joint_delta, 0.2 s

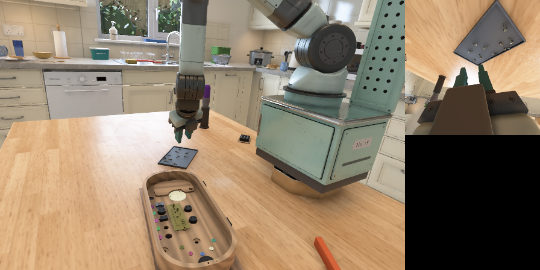R joints 30 50 4 130 -98 34 -28, 267 -295 72, -17 -49 -85, 97 6 -24, 28. Camera 606 414 370, -47 -81 -35, -87 48 7

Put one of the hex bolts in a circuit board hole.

R450550486439618608586500
